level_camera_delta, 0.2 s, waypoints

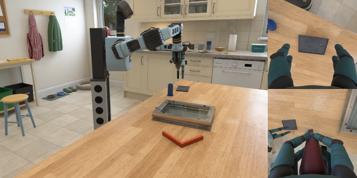R 293 213 1367, 13 97 20, -39 24 -89, 8, tips 19 -12 129, 19 12 129, -19 11 128, -19 -12 129. L 376 368 1642, 1 100 0, 21 0 98, 112, tips 19 66 131, 19 -66 131, -19 -66 131, -19 66 131. Base. Camera 485, 0 28 96, 100 1 0

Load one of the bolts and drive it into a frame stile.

R500499500500500500492t498510496i503480489m503482490r503519490 L500503500500506500488t500488500i500513500m500512500r500488500 B500500500
